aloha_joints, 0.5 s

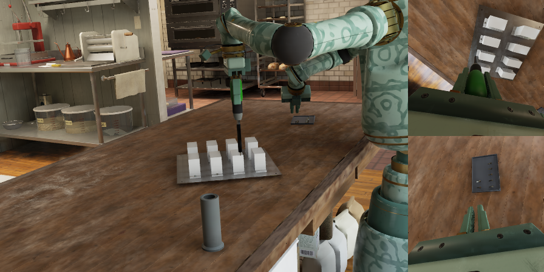R joints 71 30 -90 105 97 -146 15, 477 -220 82, 28 -56 -78, -90 -44 -1, 9. L joints 81 73 -65 114 132 -123 -62, 425 374 239, 0 0 -100, 57 -82 0, 34. Torso joints 305. Base. Camera -203 1546 476, 52 -82 -25, -85 -52 -7
[1.413, 1.272, -1.138, 1.987, 2.296, -2.155, -1.089, 0.31, 1.234, 0.531, -1.563, 1.828, 1.685, -2.557, 0.269, 0.08, 0.305, 0.000, 0.000, 0.000]

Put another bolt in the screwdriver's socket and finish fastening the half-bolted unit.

[1.285, 1.263, -1.136, 1.980, 2.128, -2.007, -1.183, 0.01, 1.258, 0.627, -1.483, 1.727, 1.816, -2.418, 0.347, 0.09, 0.305, 0.000, 0.000, 0.000]
